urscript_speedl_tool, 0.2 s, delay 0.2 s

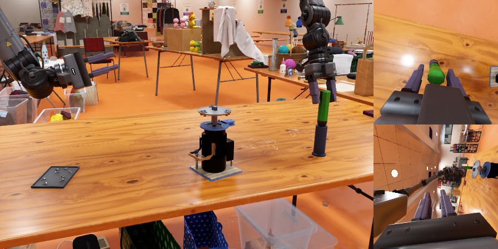R -211 121 1027, 93 -24 28, 29 94 -15, 24. L 466 276 1204, 12 94 -32, -94 0 -34, 58. Base. Camera 1236, 0 29 96, 100 1 0

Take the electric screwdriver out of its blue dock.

speedl(in_tool([0.000, 0.000, 0.000, 0.00, 0.00, 0.00]), a=5) # right
rq_move(189) # right
speedl(in_tool([0.002, -0.002, 0.031, 0.00, 0.00, 0.00]), a=5) # left
rq_move(98) # left
set_base([0.000, 0.000, 0.00])
